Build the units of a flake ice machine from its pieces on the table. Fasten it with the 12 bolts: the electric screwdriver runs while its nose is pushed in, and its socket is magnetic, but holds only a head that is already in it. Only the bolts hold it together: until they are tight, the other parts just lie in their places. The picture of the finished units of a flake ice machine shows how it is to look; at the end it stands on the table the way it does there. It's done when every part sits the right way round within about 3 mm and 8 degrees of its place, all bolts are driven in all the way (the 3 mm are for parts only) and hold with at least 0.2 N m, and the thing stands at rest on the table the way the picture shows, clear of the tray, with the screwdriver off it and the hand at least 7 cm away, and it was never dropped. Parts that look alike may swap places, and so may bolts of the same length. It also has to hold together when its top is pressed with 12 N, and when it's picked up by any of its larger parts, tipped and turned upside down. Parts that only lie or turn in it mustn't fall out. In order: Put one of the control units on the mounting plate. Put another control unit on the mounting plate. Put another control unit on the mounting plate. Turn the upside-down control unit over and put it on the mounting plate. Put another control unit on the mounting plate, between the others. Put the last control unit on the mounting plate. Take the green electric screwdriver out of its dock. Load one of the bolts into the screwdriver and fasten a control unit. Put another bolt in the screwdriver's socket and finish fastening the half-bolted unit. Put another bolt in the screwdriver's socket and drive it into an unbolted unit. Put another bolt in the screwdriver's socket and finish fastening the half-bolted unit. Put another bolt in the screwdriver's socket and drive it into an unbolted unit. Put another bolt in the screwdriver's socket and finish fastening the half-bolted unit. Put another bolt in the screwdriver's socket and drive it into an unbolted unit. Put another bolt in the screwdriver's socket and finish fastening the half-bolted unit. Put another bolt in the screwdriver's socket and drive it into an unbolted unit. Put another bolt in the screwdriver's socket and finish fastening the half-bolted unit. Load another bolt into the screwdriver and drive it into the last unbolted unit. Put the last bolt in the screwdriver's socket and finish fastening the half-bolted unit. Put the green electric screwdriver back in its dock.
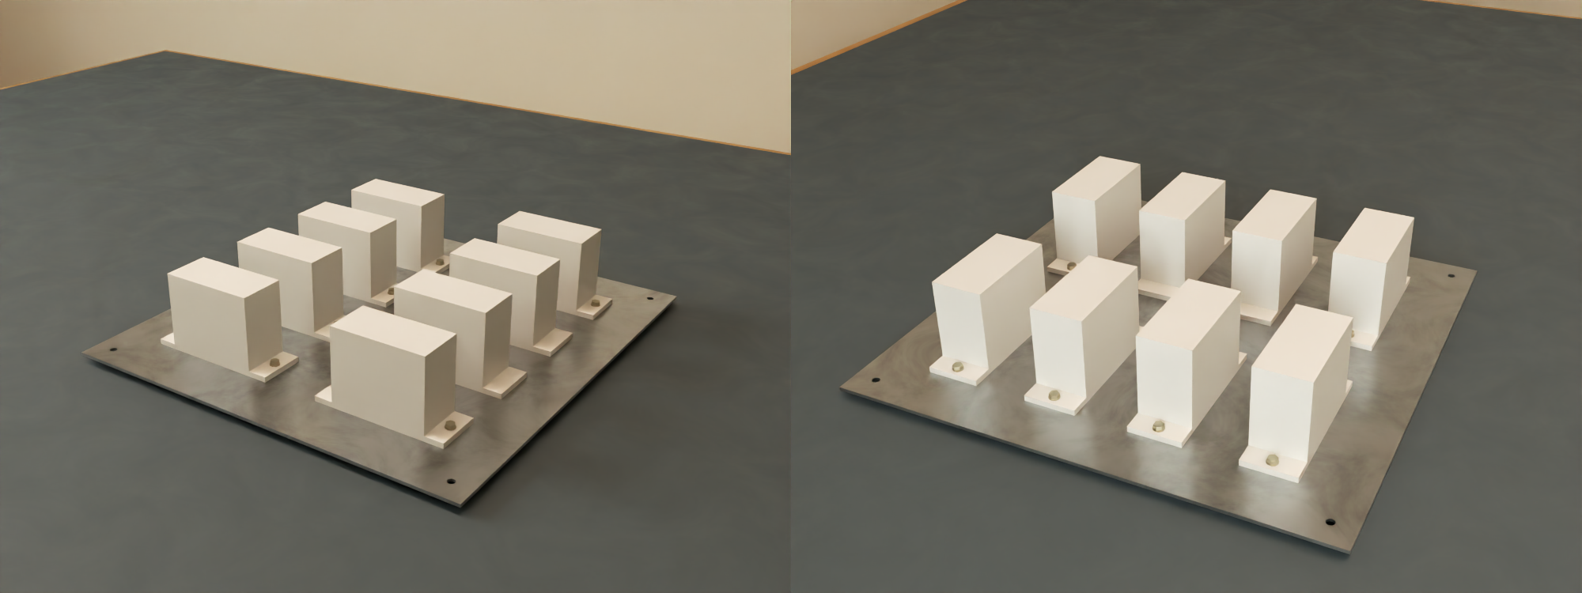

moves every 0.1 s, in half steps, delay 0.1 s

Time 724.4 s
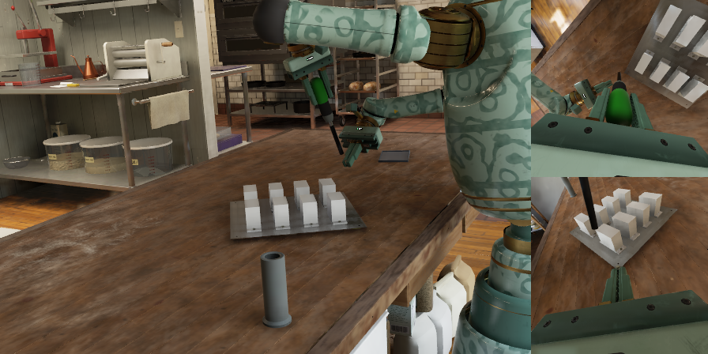C515 R547605658449554433419498559002e642560676 L531556636530594515411534470034e503504555

L513506515504462494500
L513506515504462496500
L511504514504466496500
L511506512504470496500
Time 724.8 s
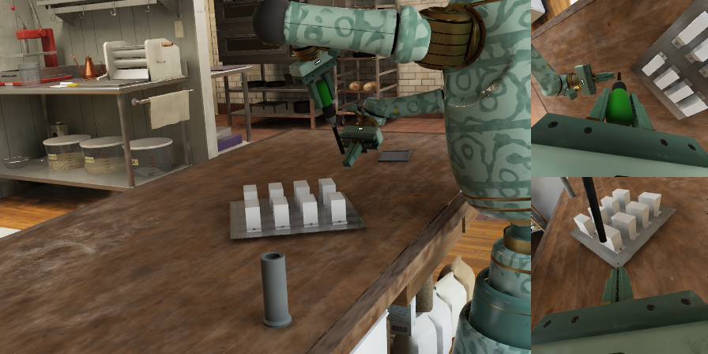C515 R547605658449554433420499560002e642561676 L533558640527593526424537447034e503504554

L513514511504480498500
L513520513502490500500
L510514510
hold
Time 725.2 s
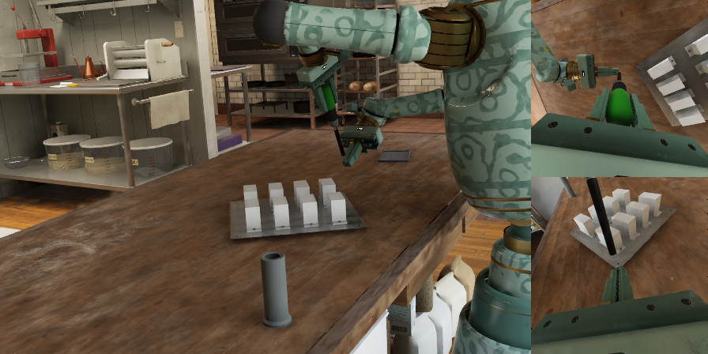C515 R547605658449554433420499560002e642561676 L535561643525592531432539438034e503505555

L502498498
hold
hold
hold
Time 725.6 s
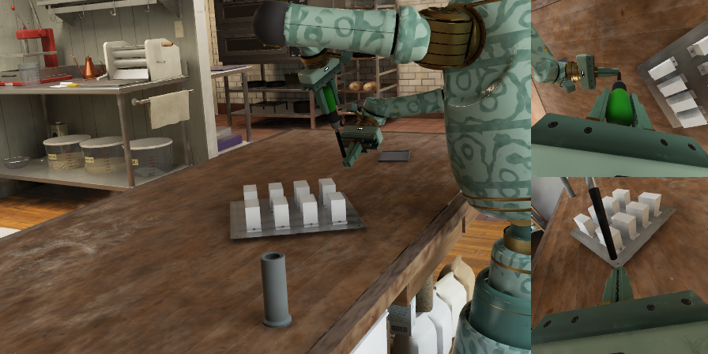C515 R547605658449554433420499560002e642561676 L536562643525592531432539438034e503505556

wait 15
L502500500
L502504504
L502506506
L502506506
R502498500 L502504504502498498500
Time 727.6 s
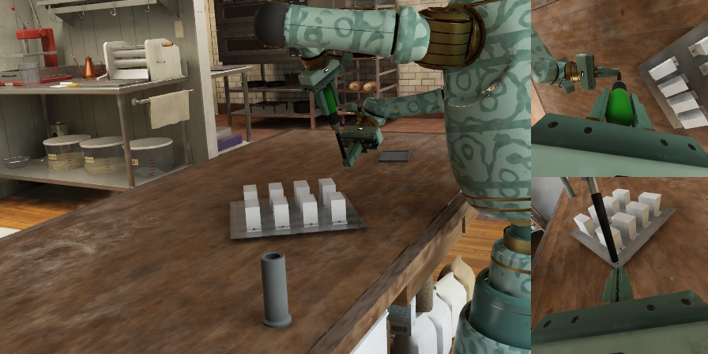C515 R547605658449554433420499560002e642561676 L536563644525592531432539438034e503506557

L502502502
L500500500500500500500
L502502500
L504502500
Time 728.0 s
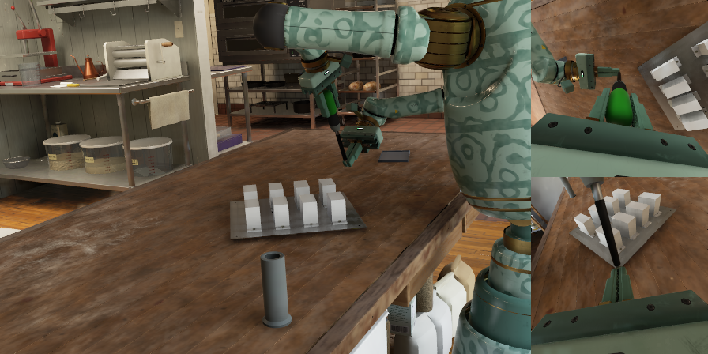C515 R547605658449554433420499560002e642561676 L536565645525592531432540438034e503507558

L504502500
L502502500
L502502500
R502498500 L500498498
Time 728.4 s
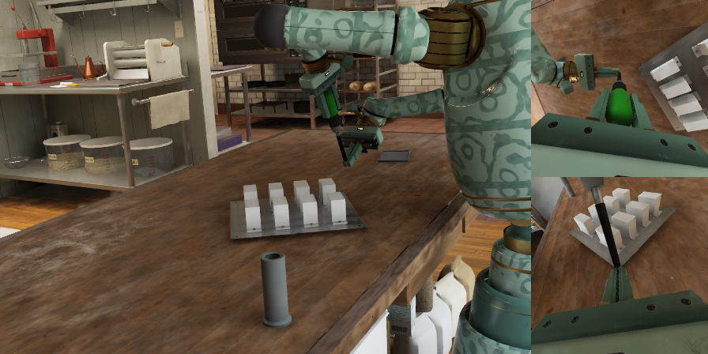C515 R547605658449554433420499560002e642561676 L537565645525592531432540438034e503507558

L502496498
hold
hold
hold
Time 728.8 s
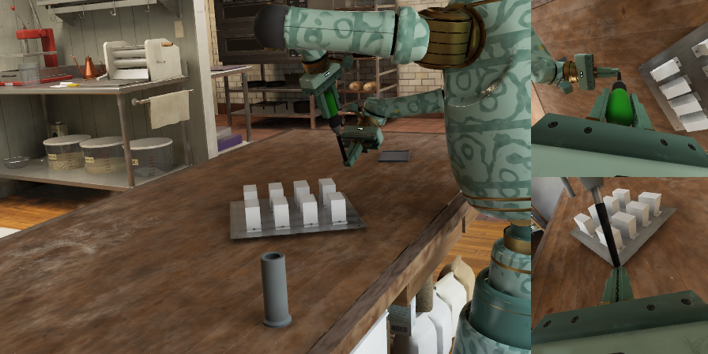C515 R547605659449554433420499560002e642561676 L537565645525592531432540438034e503507558

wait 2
L502500500
L502504502
L502508504
L504508504
L504508504
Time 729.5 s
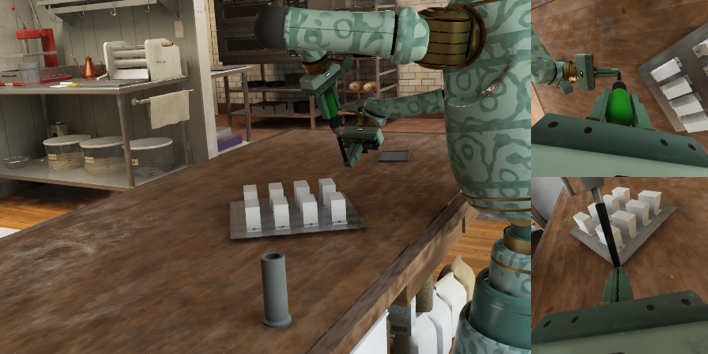C515 R548606659449555433420499560002e643561676 L537566645526592531432540438034e503507559

R498492496
hold
hold
hold
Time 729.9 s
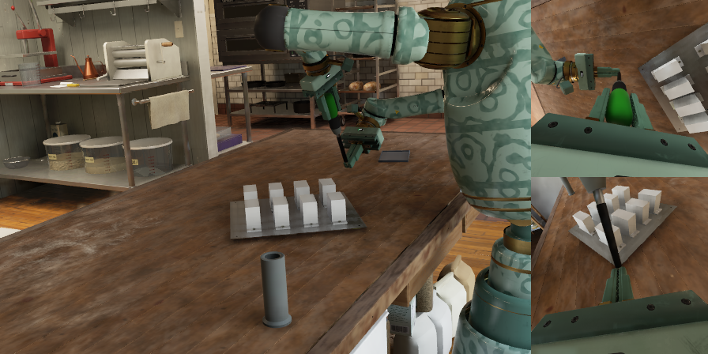C515 R548606659450555433420499560002e643561676 L537567646525592531432540438034e503508559

L502500498
L500496496
L500494496
hold
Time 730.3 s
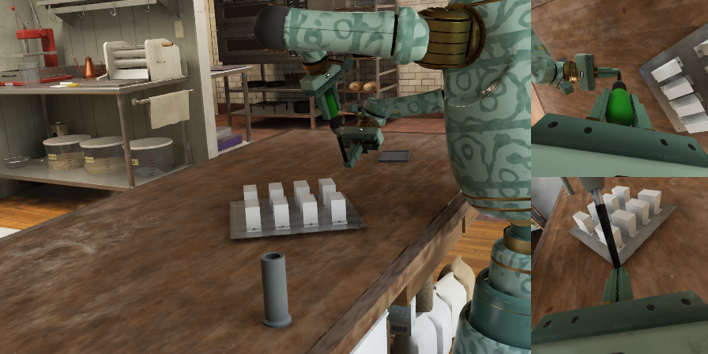C515 R547606659449555433420499560002e642561676 L537566645526591531432540438034e503507558

hold
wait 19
L502498498
L502496496502500500500
L502494494
